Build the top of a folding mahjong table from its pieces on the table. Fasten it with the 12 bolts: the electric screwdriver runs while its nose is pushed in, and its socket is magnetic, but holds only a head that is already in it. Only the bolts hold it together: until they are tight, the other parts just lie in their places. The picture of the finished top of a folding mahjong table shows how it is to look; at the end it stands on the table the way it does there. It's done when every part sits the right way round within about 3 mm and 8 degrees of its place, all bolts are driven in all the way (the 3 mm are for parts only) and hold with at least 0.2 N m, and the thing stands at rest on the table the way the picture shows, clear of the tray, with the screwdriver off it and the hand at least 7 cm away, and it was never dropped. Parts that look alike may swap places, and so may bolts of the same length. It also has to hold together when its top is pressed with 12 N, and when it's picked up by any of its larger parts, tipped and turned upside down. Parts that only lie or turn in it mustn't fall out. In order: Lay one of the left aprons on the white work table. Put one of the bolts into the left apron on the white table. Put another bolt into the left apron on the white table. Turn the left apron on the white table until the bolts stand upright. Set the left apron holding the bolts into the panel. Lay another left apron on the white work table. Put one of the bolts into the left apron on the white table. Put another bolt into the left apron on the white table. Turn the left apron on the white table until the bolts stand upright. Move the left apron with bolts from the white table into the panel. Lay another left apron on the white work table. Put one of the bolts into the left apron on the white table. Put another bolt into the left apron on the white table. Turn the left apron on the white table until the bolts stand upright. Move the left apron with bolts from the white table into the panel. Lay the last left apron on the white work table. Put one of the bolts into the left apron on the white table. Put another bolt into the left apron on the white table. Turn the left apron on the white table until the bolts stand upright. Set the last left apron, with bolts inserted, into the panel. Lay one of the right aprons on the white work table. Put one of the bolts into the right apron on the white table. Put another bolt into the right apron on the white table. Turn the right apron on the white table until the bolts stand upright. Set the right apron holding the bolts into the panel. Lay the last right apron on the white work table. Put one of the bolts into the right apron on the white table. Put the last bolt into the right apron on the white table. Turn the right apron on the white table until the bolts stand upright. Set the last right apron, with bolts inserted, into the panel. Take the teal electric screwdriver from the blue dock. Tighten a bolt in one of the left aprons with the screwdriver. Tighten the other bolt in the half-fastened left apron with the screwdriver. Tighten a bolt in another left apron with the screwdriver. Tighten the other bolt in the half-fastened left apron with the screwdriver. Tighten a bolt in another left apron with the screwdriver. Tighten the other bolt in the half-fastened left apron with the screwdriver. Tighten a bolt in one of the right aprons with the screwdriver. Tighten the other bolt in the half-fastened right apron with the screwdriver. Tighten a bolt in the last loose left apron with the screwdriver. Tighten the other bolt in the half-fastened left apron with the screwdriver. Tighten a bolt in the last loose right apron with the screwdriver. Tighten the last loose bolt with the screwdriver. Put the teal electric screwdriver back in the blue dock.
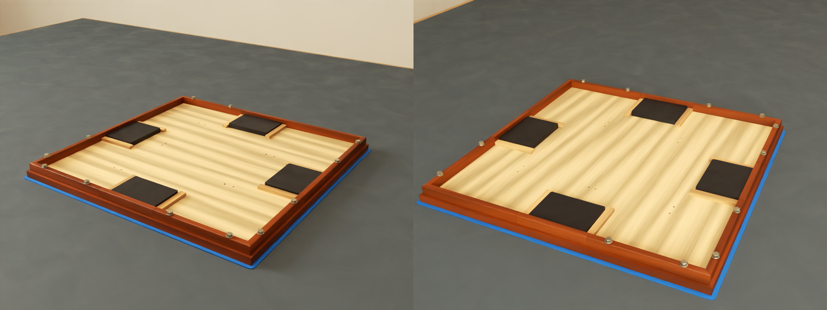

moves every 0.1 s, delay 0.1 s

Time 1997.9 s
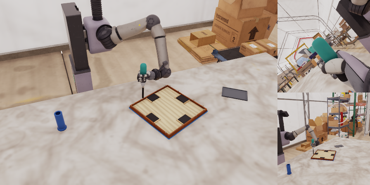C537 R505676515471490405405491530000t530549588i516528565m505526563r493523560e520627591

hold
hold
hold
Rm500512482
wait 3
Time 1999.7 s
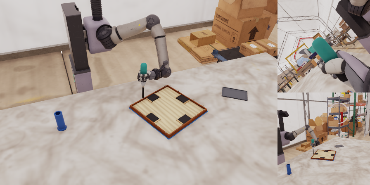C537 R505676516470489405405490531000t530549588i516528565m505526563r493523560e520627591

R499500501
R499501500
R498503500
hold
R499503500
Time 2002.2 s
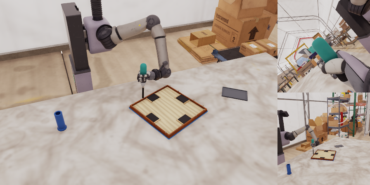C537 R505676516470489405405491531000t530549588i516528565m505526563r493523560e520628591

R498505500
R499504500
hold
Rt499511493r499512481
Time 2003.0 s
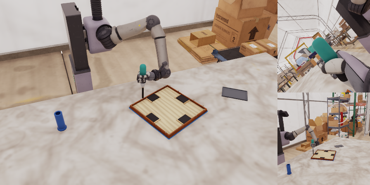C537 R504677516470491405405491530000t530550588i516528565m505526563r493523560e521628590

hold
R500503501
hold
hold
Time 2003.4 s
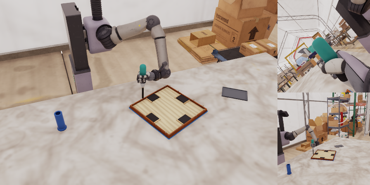C537 R504678516470490405405491530000t530550588i516528565m505526563r493523560e521628590

Rt498511494
R499503501
hold
hold
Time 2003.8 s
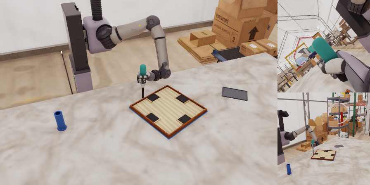C537 R504678516470491405405491530000t530550588i516528565m505526563r493523560e521628590

hold
R500503501
hold
Rr498512481
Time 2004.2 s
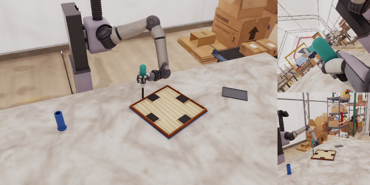C537 R504678516470491405405491530000t530550588i516528565m505526563r493523560e521629590

hold
R499503501
hold
Rr499512481
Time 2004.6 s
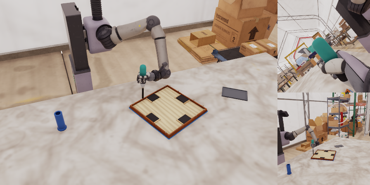C537 R504678516470491405405491530000t530550588i516528565m505526563r492523560e521629590

R500503501
hold
hold
hold
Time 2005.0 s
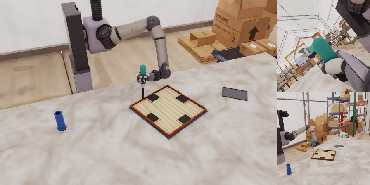C537 R504678516470491405405491530000t530550588i516528565m505526563r492523560e521629590

R499503501
Rr500512481
hold
R500503501
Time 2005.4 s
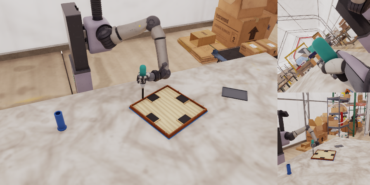C537 R504678515470491405405491530000t530550588i516528565m505526563r493523560e521629590

hold
hold
hold
R500503501
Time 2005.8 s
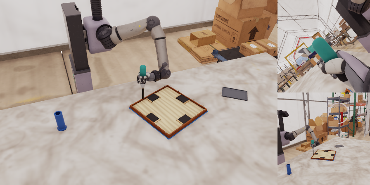C537 R504679515470491405405491530000t530550588i516528565m505526563r493523560e521629590

Rr499512481
hold
hold
R499503501
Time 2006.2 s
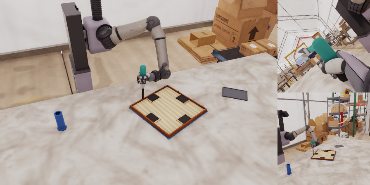C537 R504679515470491405405491530000t530550588i516528565m505526563r493523560e521629590

hold
hold
R500503502
hold
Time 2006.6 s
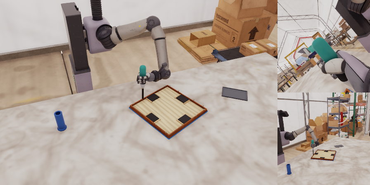C537 R504679515470491405405491530000t530550588i516528565m505526563r493523560e521629590

hold
hold
hold
hold
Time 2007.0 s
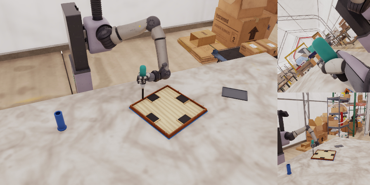C537 R504679516470491405405491530000t530550588i516528565m505526563r493523560e521629590

Rm500513483
hold
R499503501
hold
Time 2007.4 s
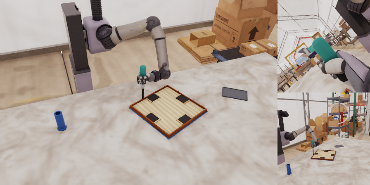C537 R504679516470491405405491530000t530550588i516528565m505526563r493523560e521629590

hold
hold
R500503501
hold
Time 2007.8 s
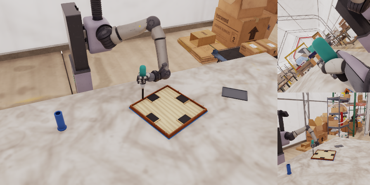C537 R504679516470491405405491530000t530550588i516528565m505526563r493523560e521629590

hold
hold
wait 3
Re500501493
R500500501r498512481
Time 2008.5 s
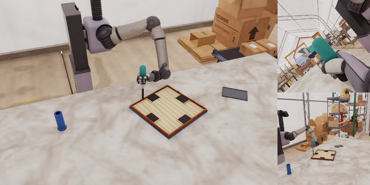C537 R504679516470491405405491530000t530550588i516528565m505526563r493523560e521629589

R500497501
R500496502
R500496502r499512481
R499495502
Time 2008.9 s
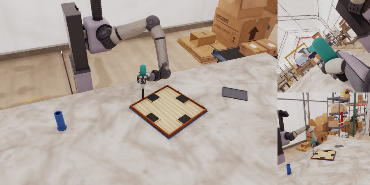C537 R504678516470491405405491530000t530549588i516528565m504526563r492523560e520628588

R499493501
R499492502
hold
hold
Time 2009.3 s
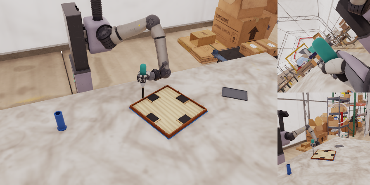C537 R504676516470490405405491531000t530549588i516528565m504526563r492523560e520627589

Rr500512481
R499499500
hold
Rm501513483
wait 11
Rm500513482
hold
hold
hold
R500498499501499500500
R503498495501497500500
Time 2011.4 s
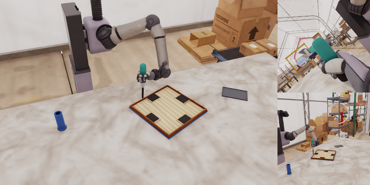C537 R504676516471490405405491530000t530549588i516528565m505526563r493523560e520627589

R508497486501493500500
R515497475500487499500
R520497465500483499500
R524497459500479499500
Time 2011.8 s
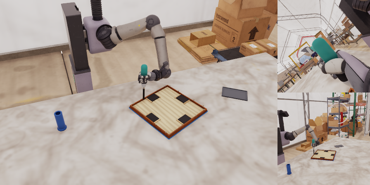C537 R508676510480490403403491521000t530549588i516528565m505526563r493523560e520628588

R525497457501478500500
R526496456501477500500
R526495456501477500500
R526495456501477500500
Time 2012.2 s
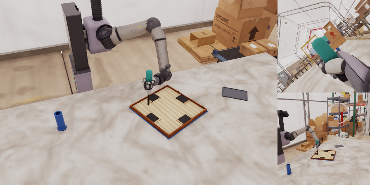C537 R518675494505489401400491496000t530549588i516528565m505526563r493523560e521631585

R526496456501477500500
R526496456501477500500e503518487
R526496455501477500500
R526496454501477500500m500513483
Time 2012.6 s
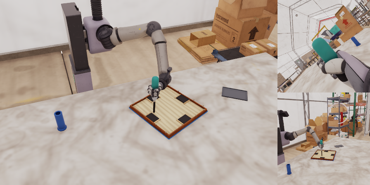C537 R529674479531489406405491470000t530550588i516528565m505526563r493523560e522636580

R526496454501477500500r499512482
R525496455501477500500
R524496458501479500500
R521496464501481500500
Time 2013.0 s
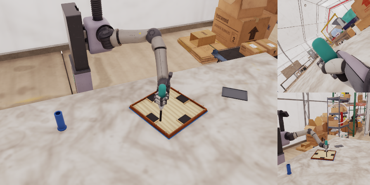C537 R538674465552489416415492448000t530550588i516528565m505526563r493523560e522642574

R516497471500485501500
R511497479500489501500
R506497487500493501500
hold
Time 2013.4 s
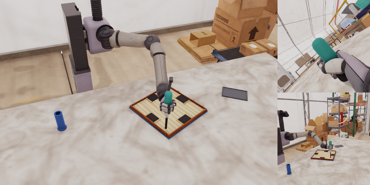C537 R546673454567489427426492433000t530550588i516528565m505526563r493523560e520647565

hold
hold
hold
hold
Rr498512482
hold
hold
Rr499512482
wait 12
Rr500512482
R499499500
R498500499
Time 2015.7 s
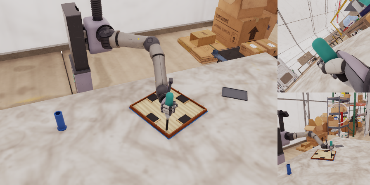C537 R547673452570489429428491431000t530550588i516528565m505526563r493523560e519648564

R497502498
R497503498r499512482
R497503498
R498503499
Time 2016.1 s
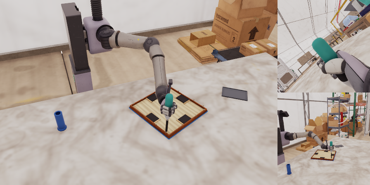C537 R546675451570489429428491431000t530550588i516528565m505526563r493523560e519649563

R498502500
hold
hold
hold
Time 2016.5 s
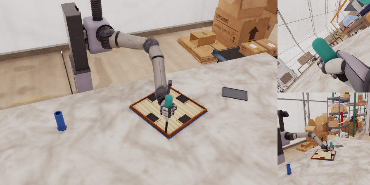C537 R546675451570489429428491431000t530550588i516528565m505526563r493523560e519650562

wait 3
Rm501513484
hold
Rr498512482
hold
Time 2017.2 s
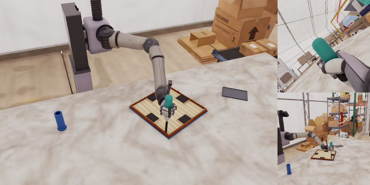C537 R546675451570489429428491431000t530550588i516528565m505526563r493523560e519650562

R500499502
Rm500513484
R500499503
R500499504r499512482
R500499504
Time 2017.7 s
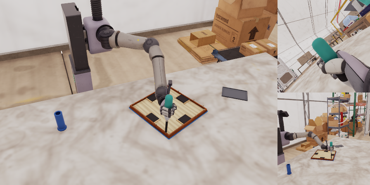C537 R546675451570489429428491431000t530550588i516528565m505526563r493523560e519649562

hold
R499498503
R498499503
R497499503m500513483
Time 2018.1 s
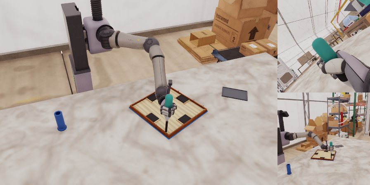C537 R546676452570489429428491431000t530550588i516528565m505526563r493523560e519649563

hold
R498499502e501503502
hold
hold
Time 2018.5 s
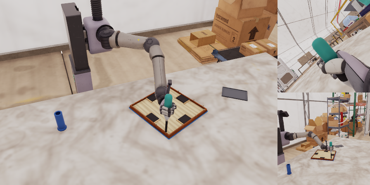C537 R546676452570489429428491431000t530550588i516528565m505526563r493523560e519650564

hold
R499500501
R500501501m499513483
R500503501
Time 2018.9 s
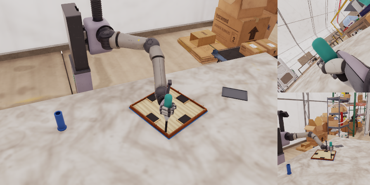C537 R546676452570489429428491431000t530550588i516528565m505526563r493523560e519650564

hold
R501502501
Rm500513483r500512482
hold
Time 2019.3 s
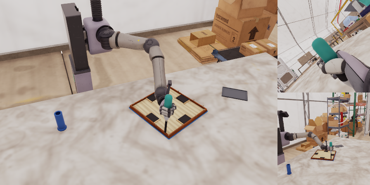C537 R546676452570489429429490431000t530549588i516528565m504526563r493523560e519651563

R500499501
R500498501r499512482
R500497501m501513483
R501498501
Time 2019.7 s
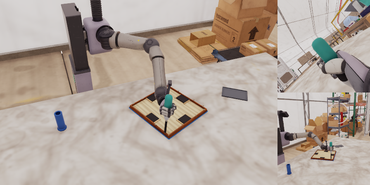C537 R546676452570490429429490431000t530549588i516528565m504526563r493523560e519651563

hold
hold
R500499501
hold
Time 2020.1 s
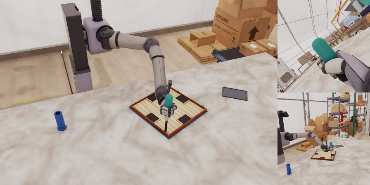C537 R546676452570490429429490431000t530550588i516528565m505526563r493523560e519650564

hold
Rm500513483
hold
hold
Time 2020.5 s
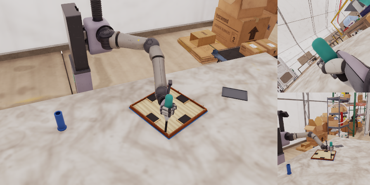C537 R546676452570490429429490431000t530550588i516528565m505526563r493523560e519650563

hold
hold
R500499501
R501498501r498512482
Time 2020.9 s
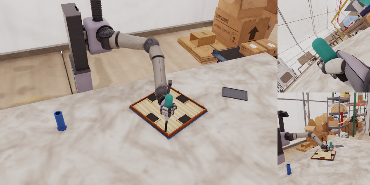C537 R546676452570490429429490431000t530550588i516528565m505526563r493523560e519650563

hold
R502498502
R502499502
hold
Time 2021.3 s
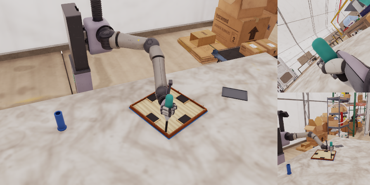C537 R547676452570490429429491431000t530550588i516528565m505526563r492523560e519650564

Rr499512482
hold
hold
hold
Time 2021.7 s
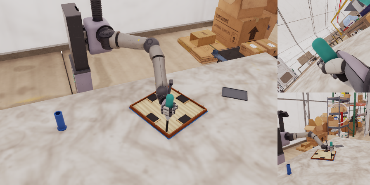C537 R547676452570490429429491431000t530550588i516528565m505526563r493523560e519650564

hold
hold
hold
Rt498511494
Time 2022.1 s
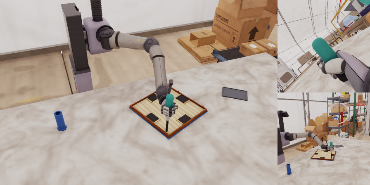C537 R547676452570490429428491431000t530550588i516528565m505526563r493523560e519650563

hold
hold
R499499501
R498499501r500512482
hold
